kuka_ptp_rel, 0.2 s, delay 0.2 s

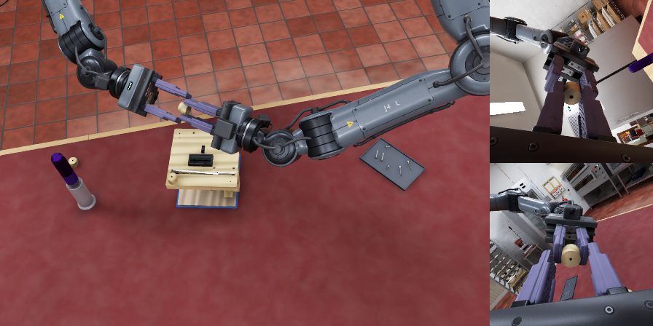R joints 51 50 -97 101 6 39 -100, 400 -22 345, 1 100 -1, 87 -1 -50, 42. L joints 47 48 -92 100 2 37 94, 400 4 346, 1 -100 1, 69 0 -72, 22. Torso joints 605. Base. Camera 874 406 1078, -47 -28 -84, -46 89 -4

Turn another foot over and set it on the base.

R: GRIP(0.0)
L: GRIP(0.5)
